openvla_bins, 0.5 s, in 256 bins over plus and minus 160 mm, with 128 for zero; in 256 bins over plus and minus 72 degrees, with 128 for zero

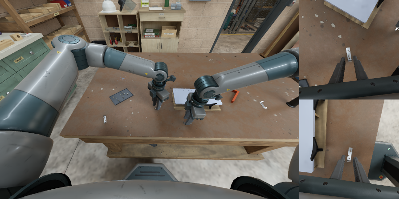R 215 120 585, 0 64 76, -4 76 -64, 28. L 43 42 650, -1 63 77, 57 64 -52, 28. Base. Camera 559, 0 -64 -77

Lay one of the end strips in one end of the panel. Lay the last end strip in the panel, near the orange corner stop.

127 137 136 128 128 128 56 128 135 134 128 128 128 56 128 128 128
